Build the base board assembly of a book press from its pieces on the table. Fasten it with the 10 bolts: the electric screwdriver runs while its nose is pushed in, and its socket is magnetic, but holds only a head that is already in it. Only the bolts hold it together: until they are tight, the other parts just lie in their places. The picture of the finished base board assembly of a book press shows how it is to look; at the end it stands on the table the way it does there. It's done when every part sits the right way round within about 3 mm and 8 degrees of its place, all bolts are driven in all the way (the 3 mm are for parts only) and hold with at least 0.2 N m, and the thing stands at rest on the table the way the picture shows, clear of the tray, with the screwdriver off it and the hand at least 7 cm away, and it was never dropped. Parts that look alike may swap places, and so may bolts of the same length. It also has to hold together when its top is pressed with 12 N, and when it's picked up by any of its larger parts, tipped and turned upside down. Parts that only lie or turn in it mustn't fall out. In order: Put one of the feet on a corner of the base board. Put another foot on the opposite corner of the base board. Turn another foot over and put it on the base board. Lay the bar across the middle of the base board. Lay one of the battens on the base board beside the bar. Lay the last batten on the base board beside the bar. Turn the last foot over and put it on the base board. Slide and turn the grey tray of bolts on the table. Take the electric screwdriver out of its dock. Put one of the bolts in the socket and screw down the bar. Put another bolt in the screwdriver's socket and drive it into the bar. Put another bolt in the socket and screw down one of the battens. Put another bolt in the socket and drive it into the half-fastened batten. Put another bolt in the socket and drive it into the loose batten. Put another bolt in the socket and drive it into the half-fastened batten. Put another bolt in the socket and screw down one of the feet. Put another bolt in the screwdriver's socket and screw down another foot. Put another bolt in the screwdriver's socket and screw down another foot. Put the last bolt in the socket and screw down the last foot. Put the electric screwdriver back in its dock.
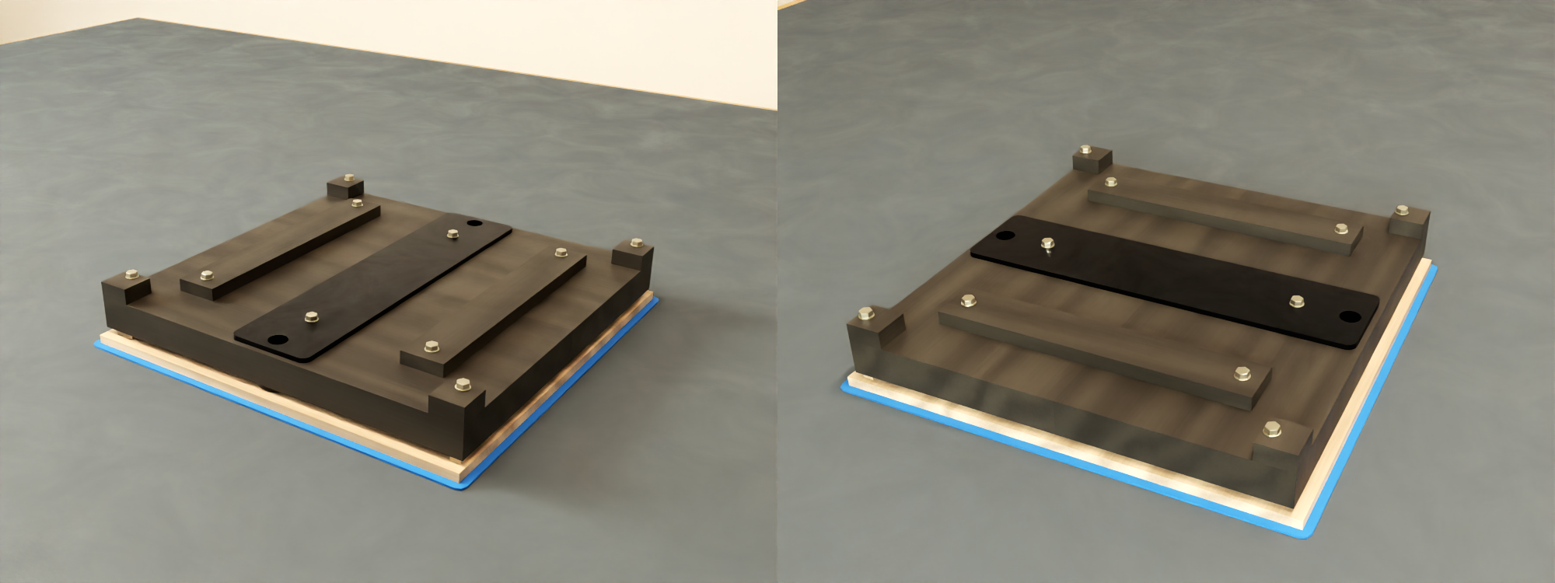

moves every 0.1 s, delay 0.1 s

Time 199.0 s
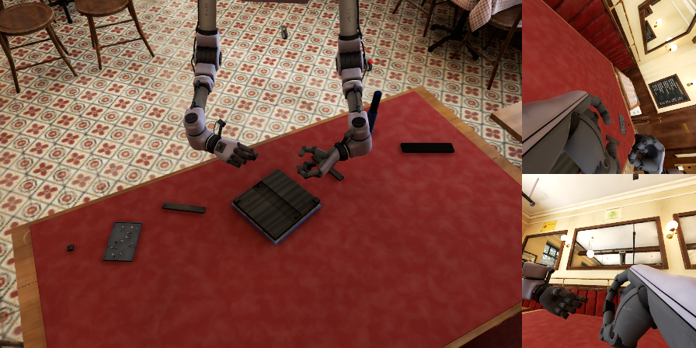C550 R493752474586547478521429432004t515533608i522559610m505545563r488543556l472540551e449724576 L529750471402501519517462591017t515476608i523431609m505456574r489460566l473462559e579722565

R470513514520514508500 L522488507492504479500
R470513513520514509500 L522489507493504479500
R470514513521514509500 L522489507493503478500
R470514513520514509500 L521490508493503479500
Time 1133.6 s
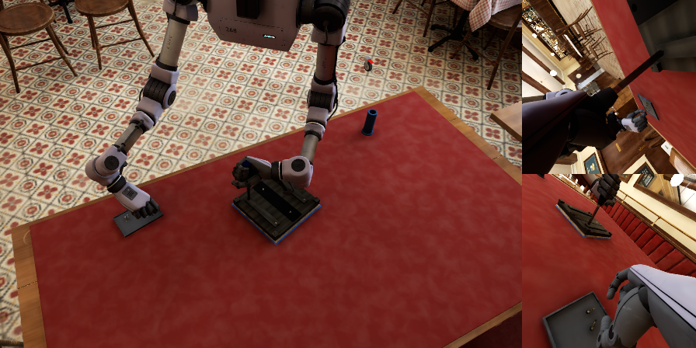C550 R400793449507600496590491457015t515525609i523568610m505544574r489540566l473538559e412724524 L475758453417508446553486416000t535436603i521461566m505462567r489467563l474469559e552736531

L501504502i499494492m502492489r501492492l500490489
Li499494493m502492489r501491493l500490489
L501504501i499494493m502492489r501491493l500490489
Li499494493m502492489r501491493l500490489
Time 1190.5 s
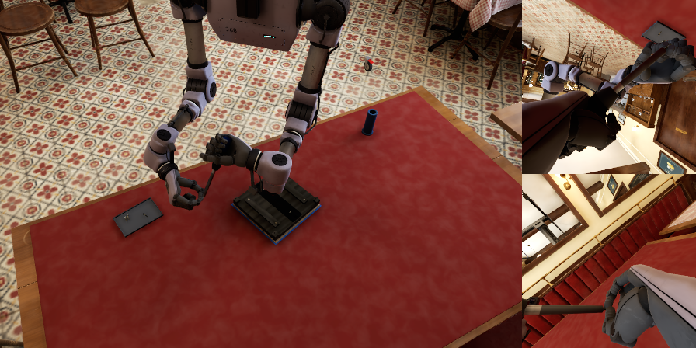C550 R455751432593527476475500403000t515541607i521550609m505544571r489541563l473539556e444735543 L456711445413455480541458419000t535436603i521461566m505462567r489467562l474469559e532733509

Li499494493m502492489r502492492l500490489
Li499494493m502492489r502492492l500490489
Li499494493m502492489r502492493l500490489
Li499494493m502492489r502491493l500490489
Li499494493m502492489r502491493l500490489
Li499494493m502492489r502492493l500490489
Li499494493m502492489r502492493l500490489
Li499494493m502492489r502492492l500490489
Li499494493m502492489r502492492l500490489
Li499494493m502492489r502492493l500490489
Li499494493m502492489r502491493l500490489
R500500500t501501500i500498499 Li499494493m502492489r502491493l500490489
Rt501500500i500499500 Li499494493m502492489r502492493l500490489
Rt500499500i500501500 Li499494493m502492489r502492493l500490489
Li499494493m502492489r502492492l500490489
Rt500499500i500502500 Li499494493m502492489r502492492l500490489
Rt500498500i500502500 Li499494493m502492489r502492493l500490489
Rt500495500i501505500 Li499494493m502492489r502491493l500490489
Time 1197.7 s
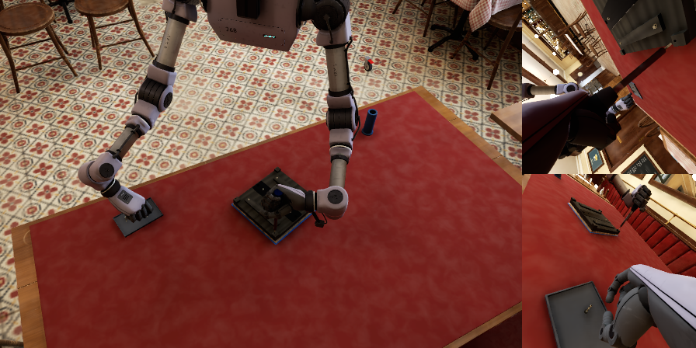C550 R395792446500600500594500466005t516532609i522560610m505544574r489540566l473538559e411718514 L498751419416505445554487417000t535436603i521461566m505462567r489467562l474469559e565730499

Li499494493m502492489r502492492l500490489
Li499494493m502492489r502492492l500490489
Li499494493m502492489r502492493l500490489
Li499494493m502492489r502491493l500490489
Li499494493m502492489r502491493l500490489
Li499494493m502492489r502492493l500490489
Li499494493m502492489r502492493l500490489
Li499494493m502492489r502492492l500490489
Li499494493m502492489r502492492l500490489
Li499494493m502492489r502492493l500490489
Li499494493m502492489r502491493l500490489
Li499494493m502492489r502491493l500490489
Li499494493m502492489r502492493l500490489
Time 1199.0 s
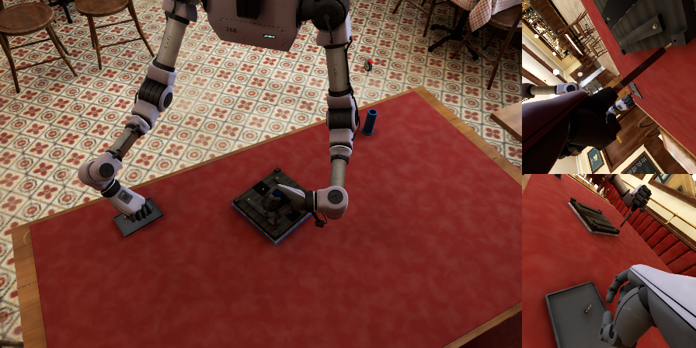C550 R395792446500600500594500466005t516532609i522560610m505544574r489540566l473538559e411718514 L498751419416505445554487417000t535436603i521461566m505462567r489467562l474469559e565730499

Li499494493m502492489r502492492l500490489
Li499494493m502492489r502492492l500490489
Li499493493m502492489r502492493l500490489
Li499493493m502492489r502491493l500490489
Li499494493m502492489r502491493l500490489
Li499494493m502492489r502492493l500490489
Li499494493m502492489r502492492l500490489
Li499494493m502492489r502492492l500490489
Li499494493m502492489r502492493l500490489
Li499494493m502492489r502491493l500490489
Li499494493m502492489r502491493l500490489
Li499494493m502492489r502492493l500490489
Li499494493m502492489r502492492l500490489
Li499494493m502492489r502492492l500490489
Li499494492m502492489r502492492l500490489
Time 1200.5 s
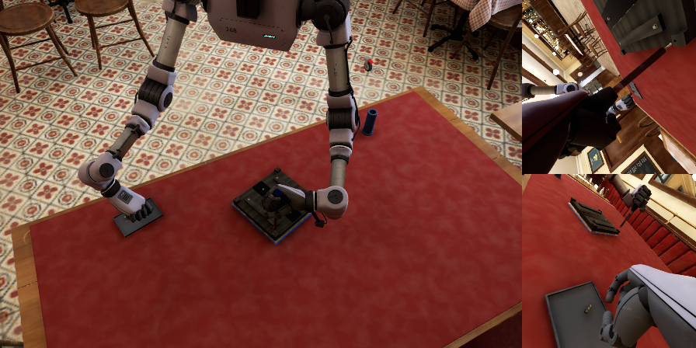C550 R395792446500600500594500466005t516532609i522560610m505544574r489540566l473538559e411718514 L498751419416505445554487417000t535436603i521461566m505462567r489467562l474469559e565730499

Li499494492m502492489r502491493l500490489
Li499494493m502492489r502491493l500490489
Li499494493m502492489r502491493l500490489
Li499494493m502492489r502492493l500490489
Li499494493m502492489r502492492l500490489
Li499494493m502492489r502492492l500490489
Li499494493m502492489r502492493l500490489
Li499494493m502492489r502491493l500490489
Li499494493m502492489r502491493l500490489
Li499494493m502492489r502492493l500490489
Li499494493m502492489r502492492l500490489
Li499494493m502492489r502492492l500490489
Li499494493m502492489r502492493l500490489
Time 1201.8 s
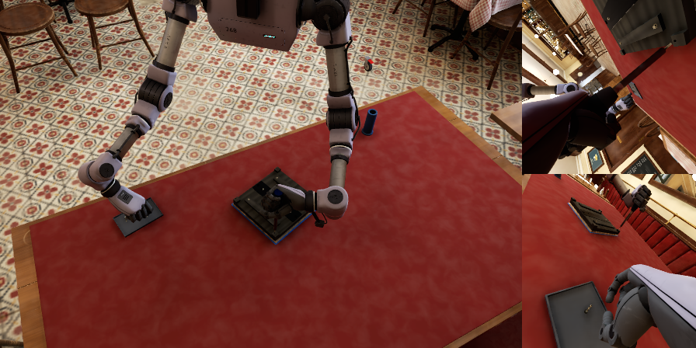C550 R395792446500600500594500466005t516532609i522560610m505544574r489540566l473538559e411718514 L498751419416505445554487417000t535436603i521461566m505462567r489467562l474469559e565730499

Li499494493m502492489r502491493l500490489
Li499494493m502492489r502491493l500490489
Li499494493m502492489r502492493l500490489
Li499494493m502492489r502492493l500490489
Li499494493m502492489r502492492l500490489
Li499494493m502492489r502492492l500490489
Li499494493m502492489r502492493l500490489
Li499494493m502492489r502491493l500490489
Li499494493m502492489r502491493l500490489
Li499494493m502492489r502492493l500490489
Li499494493m502492489r502492492l500490489
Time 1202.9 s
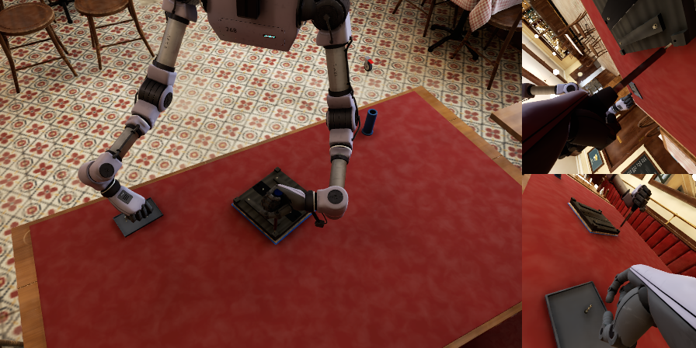C550 R395792446500600500594500466005t516532609i522560610m505544574r489540566l473538559e411718514 L498751419416505445554487417000t535436603i521461566m505462567r489467562l474469559e565730499

Li499494493m502492489r502492492l500490489
Li499494493m502492489r502492493l500490489
Li499493493m502492489r502491493l500490489
Li499493493m502492489r502491493l500490489
Li499494493m503492489r502492493l500490489
Li499494493m503492489r502492492l500490489
Li499494493m503492489r502492492l500490489
Li499494493m503492489r502492493l500490489
Li499494493m503492489r502491493l500490489
Li499494493m503492489r502491493l500490489
Li499494493m503492489r502492493l500490489
Li499494493m503492489r502492492l500490489
Li499494492m503492489r502492492l500490489
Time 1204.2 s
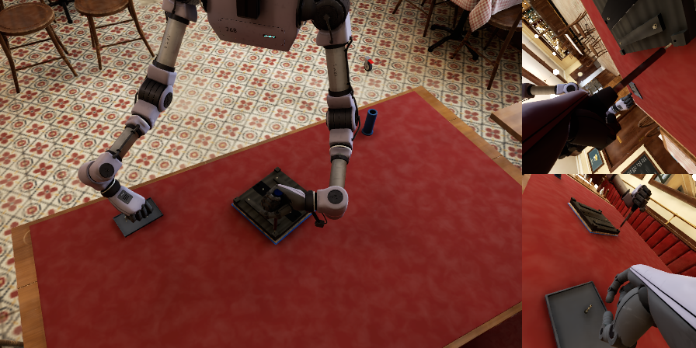C550 R395792446500600500594500466005t516532609i522560610m505544574r489540566l473538559e411718514 L498751419416505445554487417000t535436603i521461566m505462567r489467562l474469559e565730499

Li499494492m503492489r502492493l500490489
Li499494493m503492489r502491493l500490489
Li499494493m503492489r502491493l500490489
Li499494493m503492489r502492493l500490489
Li499494493m503492489r502492492l500490489
Li499494493m503492489r502492492l500490489
L500501499i499494493m503492489r502492493l500490489
L499503499i499494493m503492489r502491493l500490489
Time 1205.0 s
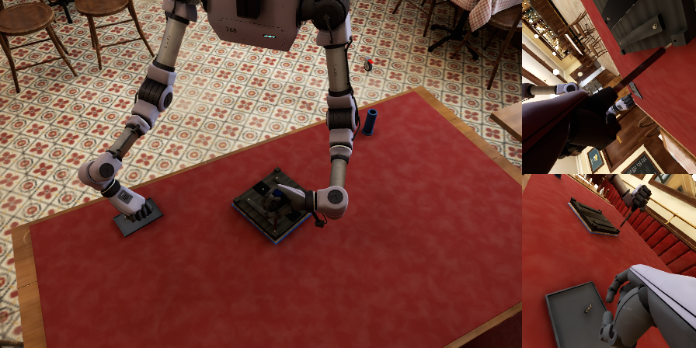C550 R395792446500600500594500466005t516532609i522560610m505544574r489540566l473538559e411718514 L498751419416505445554487417000t535436603i521461566m505462567r489467562l474469559e565730499

L499504500i499494493m503492489r502491493l500490489
L500503500i499494493m503492489r502492493l500490489
L500502500i499494493m503492489r502492492l500490489
L500501499i499494493m503492489r502492492l500490489
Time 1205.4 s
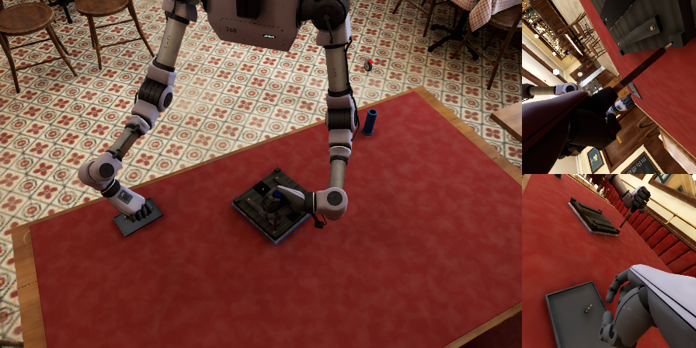C550 R395792446500600500594500466005t516532609i522560610m505544574r489540566l473538559e411718514 L498752419416505445554487417000t535436603i521461566m505462567r489467562l474469559e565730499

L500501500i499494493m503492489r502492493l500490489
L500501500i499494493m503492489r502491493l500490489
L500502500i499494493m503492489r502491493l500490489
L500502499i499494493m503492489r502492493l500490489
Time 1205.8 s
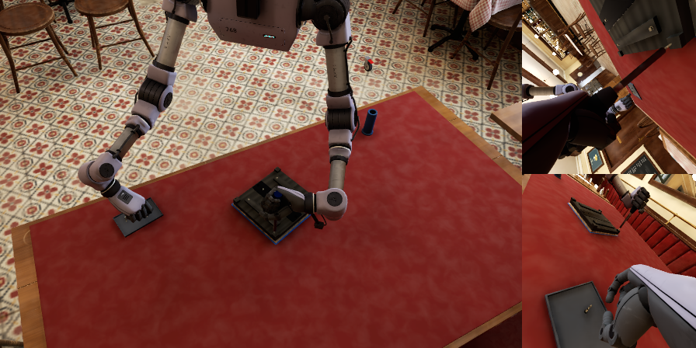C550 R395792446500600500594500466005t516532609i522560610m505544574r489540566l473538559e411718514 L498753419416504445554487417000t535436603i521461566m505462567r489467562l474469559e564730499

L500502500i499494493m503492489r502492493l500490489
L500503500i499494493m503492489r502492492l500490489
Li499494493m503492489r502492492l500490489
Li499494493m503492489r502492493l500490489
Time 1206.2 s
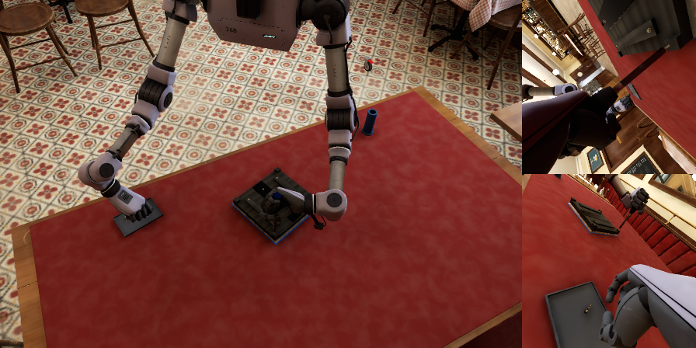C550 R395792446500600500594500466005t516532609i522560610m505544574r489540566l473538559e411718514 L498754419416505445554487417000t535436603i521461566m505462567r489467562l474469559e564730499

Li499494493m503492489r502491493l500490489
Li499493493m503492489r502491493l500490489
Li499494493m503492489r502492493l500490489
Li499494493m503492489r502492492l500490489
Li499494493m503492489r502492492l500490489
Li499494493m503492489r502492493l500490489
Li499494493m503492489r502491493l500490489
Li499494493m503492489r502491493l500490489
Li499494493m503492489r502492493l500490489
Li499494493m503492489r502492492l500490489
Li499494493m503492489r502492492l500490489
Li499494493m503492489r502492493l500490489
Li499494493m503492489r502491493l500490489
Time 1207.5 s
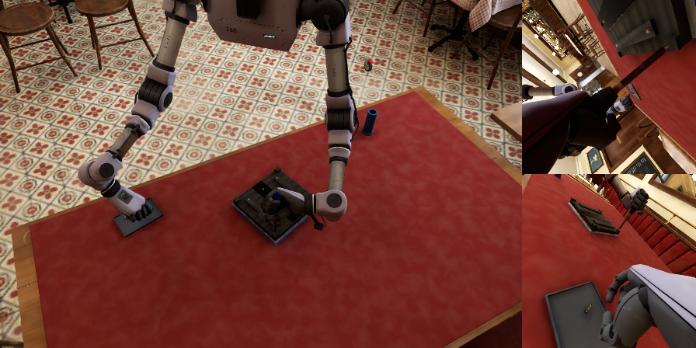C550 R395792446500600500594500466005t516532609i522560610m505544574r489540566l473538559e411718514 L498754418416505445554487417000t535436603i521461566m505462567r489467562l474469559e564730499

Li499494493m503492489r502491493l500490489
Li499494493m503492489r502492493l500490489
Li499494493m503492489r502492492l500490489
Li499494493m503492489r502492492l500490489
Li499494493m503492489r502492493l500490489
Li499494493m503492489r502491493l500490489
Li499494492m503492489r502491493l500490489
Li499494492m503492489r502492493l500490489
Li499494493m503492489r502492492l500490489
Li499494493m503492489r502492492l500490489
Li499494493m503492489r502492493l500490489
Li499494493m503492489r502491493l500490489
Li499494493m503492489r502491493l500490489
Li499494493m503492489r502492493l500490489
Li499494493m503492489r502492493l500490489
Li499494493m503492489r502492492l500490489
Li499494493m503492489r502492492l500490489
Li499494493m503492489r502492493l500490489
Li499494493m503492489r502491493l500490489
Li499494493m503492489r502491493l500490489
Li499494493m503492489r502492493l500490489
Li499494493m503492489r502492493l500490489
Li499494493m503492489r502492492l500490489
Li499494493m503492489r502492492l500490489
Li499494493m503492489r502492493l500490489
Li499494493m503492489r502491493l500490489
Li499494493m503492489r502491493l500490489
Li499494493m503492489r502492493l500490489
Li499494493m503492489r502492492l500490489
Li499494493m503492489r502492492l500490489
Li499493493m503492489r502492493l500490489
Li499493493m503492489r502491493l500490489
Li499494493m503492489r502491493l500490489
Li499494493m503492489r502492493l500490489
Li499494493m503492489r502492492l500490489
Li499494493m503492489r502492492l500490489
L500501500i499494493m503492489r502492493l500490489
L500503500i499494493m503492489r502491493l500490489
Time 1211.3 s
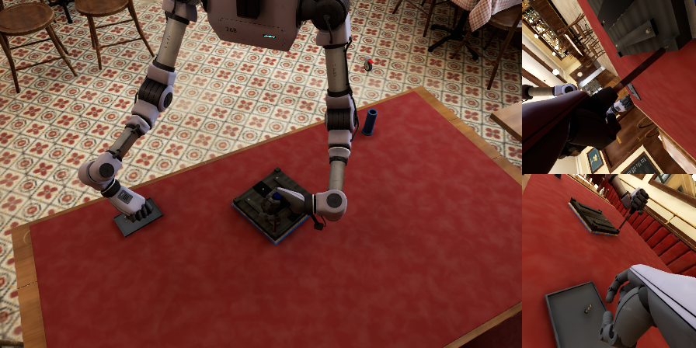C550 R395792446500600500594500466005t516532609i522560610m505544574r489540566l473538559e411718514 L498754418416505445554487417000t535436603i521461566m505462567r489467562l474469559e564730499

L499505499i499494493m503492489r502491493l500490489
L500505499i499494493m503492489r502492493l500490489
L500505500i499494493m503492489r502492493l500490489
L500504501500500500500i499494493m503492489r502492492l500490489
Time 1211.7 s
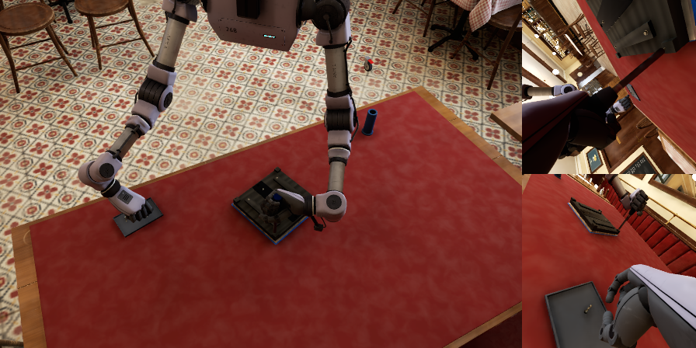C550 R395792446500600500594500466005t516532609i522560610m505544574r489540566l473538559e411718514 L497756418416505445554487417000t535436603i521461566m505462567r489467562l474469559e563730498

L500503501i499494493m503492489r502492492l500490489
R500500500 Li499494492m503492489r502492493l500490489
Li499494492m503492489r502491493l500490489
L500504501i499494493m503492489r502491493l500490489
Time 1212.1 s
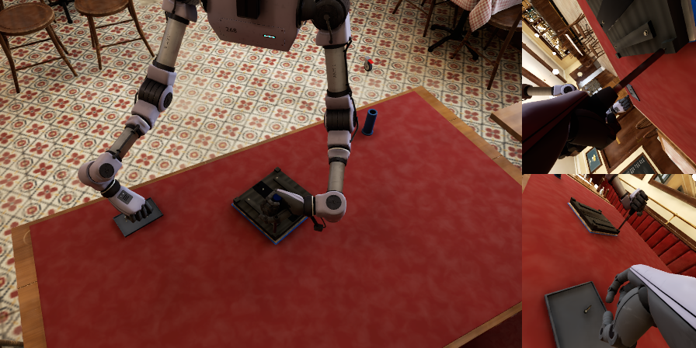C550 R395792445500600500594500466005t516532609i522560610m505544574r489540566l473538559e411718514 L497756418416506446554488416000t535436603i521461566m505462567r489467562l474469559e563730498

Li499494493m503492489r502492493l500490489
L501504501i499494493m503492489r502492493l500490489
L501504502i499494493m503492489r502492492l500490489
Li499494493m503492489r502492492l500490489
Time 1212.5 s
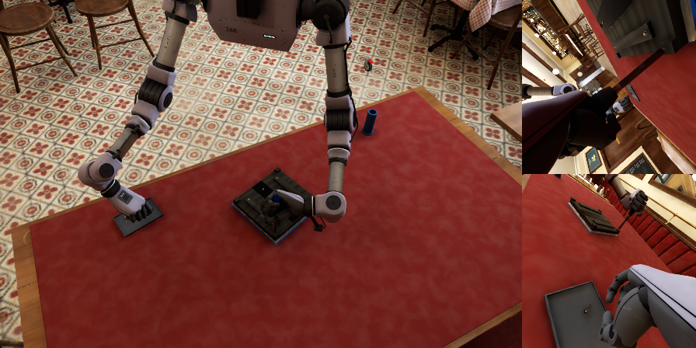C550 R395792445500600500594500466005t516532609i522560610m505544574r489540566l473538559e411718514 L497756418416506445554488416000t535436603i521461566m505462567r489467562l474469559e563730498

L501504502i499494493m503492489r502492493l500490489
L501505501i499494493m503492489r502491493l500490489
Li499494493m503492489r502491493l500490489
Li499494493m503492489r502492493l500490489
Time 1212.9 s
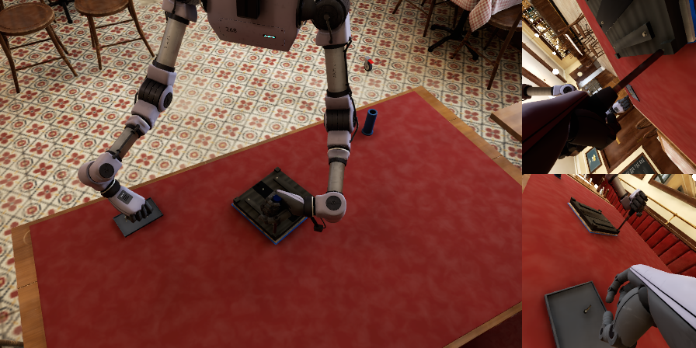C550 R395792445500600500594500466005t516532609i522560610m505544574r489540566l473538559e411718514 L497757418416506445554488416000t535436603i521461566m505462567r489467562l474469559e563730498

L500504502i499494493m503492489r502492493l500490489
Li499494493m503492489r502492493l500490489
Li499494493m503492489r502492493l500490489
L501505502i499494493m503492489r502492492l500490489
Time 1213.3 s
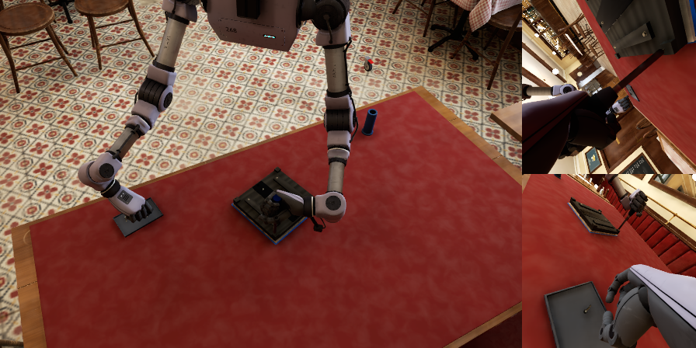C550 R395792445500600500594500466005t516532609i522560610m505544574r489540566l473538559e411718514 L497757418416506445554488417000t535436603i521461566m505462567r489467562l474469559e563730498

Li499494493m503492489r502492492l500490489
Li499494493m503492489r502492493l500490489
Li499494493m503492489r502491493l500490489
Li499494493m503492489r502491493l500490489
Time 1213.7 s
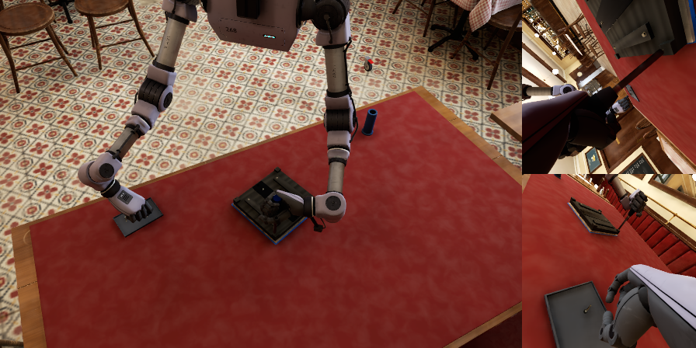C550 R395792445500600500594500466005t516532609i522560610m505544574r489540566l473538559e411718514 L497757418416506445554488417000t535436603i521461566m505462567r489467562l474469559e563730498

Li499494493m503492489r502492493l500490489
L501505502i499494493m503492489r502492493l500490489
Li499494493m503492489r502492493l500490489
Li499494493m503492489r502492493l500490489
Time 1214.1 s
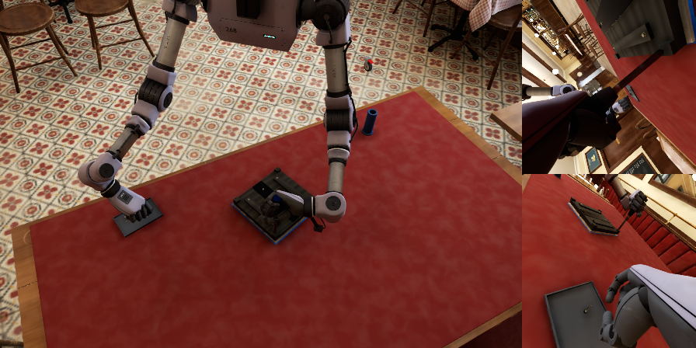C550 R395792445500600500594500466005t516532609i522560610m505544574r489540566l473538559e411718514 L497757418416506445554488417000t535436603i521461566m505462567r489467562l474469559e563730498

Li499494493m503492489r502492493l500490489
Li499494493m503492489r502492492l500490489
Li499494493m503492489r502492492l500490489
L501505501i499494493m503492489r502492493l500490489
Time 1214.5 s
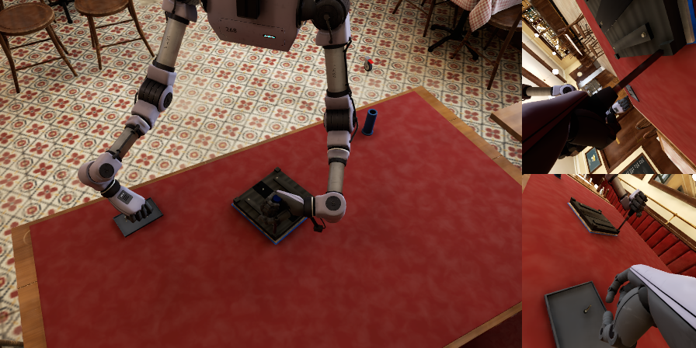C550 R395792445500600500594500466005t516532609i522560610m505544574r489540566l473538559e411718514 L497757418416506445554488417000t535436603i521461566m505462567r489467562l474469559e563730498

Li499494493m503492489r502491493l500490489
Li499494493m503492489r502491493l500490489
Li499494493m503492489r502492493l500490489
Li499494493m503492489r502492493l500490489
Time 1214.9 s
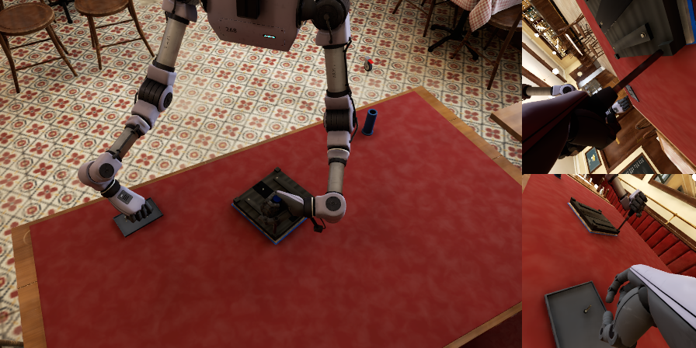C550 R395792445500600500594500466005t516532609i522560610m505544574r489540566l473538559e411718514 L497757418416506445554488417000t535436603i521461566m505462567r489467562l474469559e563730498

Li499494493m503492489r502492493l500490489
Li499494493m503492489r502492493l500490489
L501505502i499494492m503492489r502492493l500490489
Li499494492m503492489r502492493l500490489
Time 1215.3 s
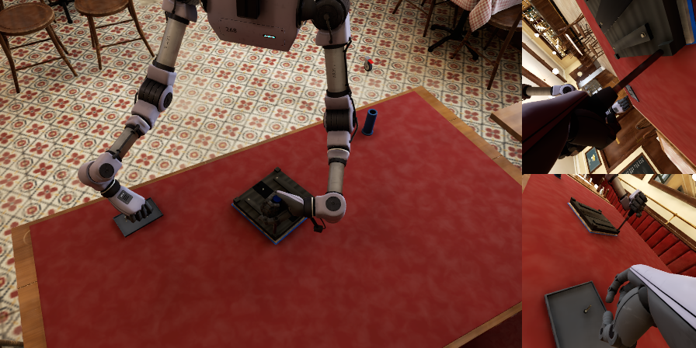C550 R395792445500600500594500466005t516532609i522560610m505544574r489540566l473538559e411718514 L497758418416506445554488417000t535436603i521461566m505462567r489467562l474469559e563730498

Li499494493m503492489r502492492l500490489
Li499494493m503492489r502492492l500490489
Li499494493m503492489r502492493l500490489
Li499494493m503492489r502491493l500490489
